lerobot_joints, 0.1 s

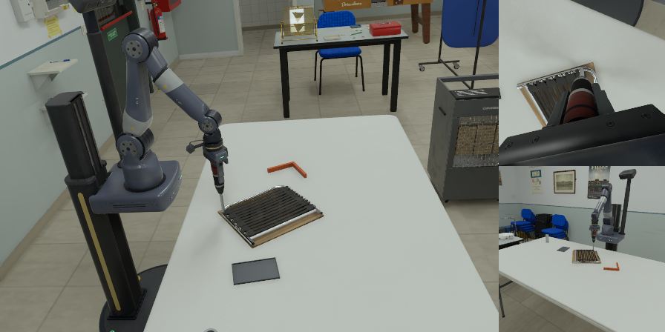R joints 6 21 118 0 41 -42, 358 -32 179, -1 0 -100, -58 81 0, 37. Torso joints 531. Base. Camera 680 -1421 986, -13 87 -48, 99 9 -10
{"j1.pos": 6.2, "j2.pos": 21.2, "j3.pos": 117.9, "j4.pos": 0.1, "j5.pos": 41.1, "j6.pos": -41.8, "grip.pos": 34, "t1.pos": 530.7, "forward.pos": 0.0, "left.pos": 0.0, "turn_left.pos": 0.0}

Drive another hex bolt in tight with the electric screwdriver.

{"j1.pos": 6.1, "j2.pos": 21.0, "j3.pos": 117.9, "j4.pos": 0.1, "j5.pos": 41.3, "j6.pos": -41.7, "grip.pos": 0, "t1.pos": 530.3, "forward.pos": 0.0, "left.pos": 0.1, "turn_left.pos": 0.0}
